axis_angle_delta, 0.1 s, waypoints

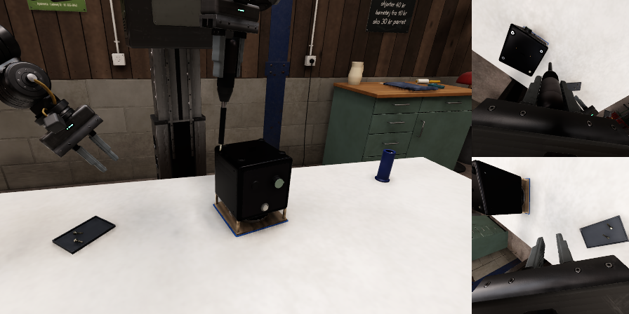R 382 -275 187, 4 56 -83, 36 -78 -51, 24. L 491 -27 390, -1 -7 -100, 36 -93 6, 35. Base. Camera 1010 -241 447, -83 38 -40, 41 91 2

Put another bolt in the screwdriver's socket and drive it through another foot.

right position: -0.6 -3.5 -4.5; rotation: -0.12 0.50 -0.86 44.9
left position: 0.7 -0.1 -0.5; rotation: 0.78 -0.25 -0.57 5.0; gripper: 0.0
base: 0.0 0.0 0.1
